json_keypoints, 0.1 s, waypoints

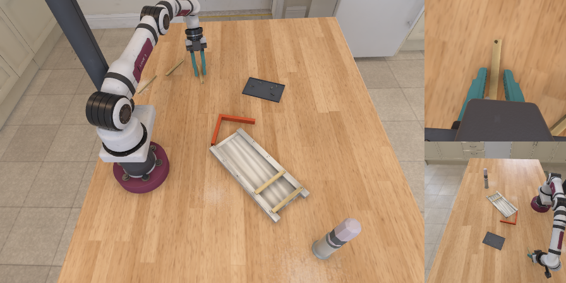R 160 452 774, 8 -37 -93, -98 -21 0, 24. Camera 282 -392 1489, -7 57 -82, 100 3 -6
{"arm": {"points": [150.1, 496.0, 885.6, 181.2, 456.5, 774.5, 138.2, 447.3, 774.4]}}

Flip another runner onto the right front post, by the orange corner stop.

{"arm": {"points": [150.8, 496.6, 885.8, 169.6, 454.1, 774.7, 150.0, 450.0, 774.7]}}
